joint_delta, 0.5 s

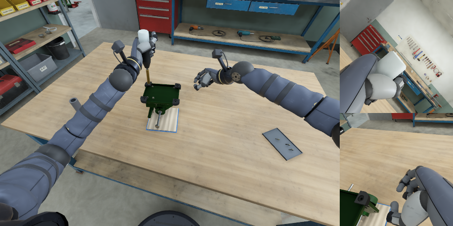R joints 74 33 -81 80 76 -38 64, 665 -33 201, -7 68 -73, 99 0 -10, 11, tips 18 29 106, 17 66 108, 6 43 74, -10 40 66, -21 39 60. L joints 38 30 -32 103 -6 -29 131, 683 116 384, 60 -80 6, -79 -60 -16, 0, tips 36 -63 103, 20 -34 73, 5 -33 73, -9 -28 70, -21 -28 68. Torso joints 691. Base. Head 7 50. Camera 125 9 638, 64 8 -77, 12 -99 0

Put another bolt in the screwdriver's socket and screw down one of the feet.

R472607499663261383848501t500500500i500500500m500500500r500500500l500500500 L490493507496489512503500t498489493i501490480m499489479r499486480l499487478
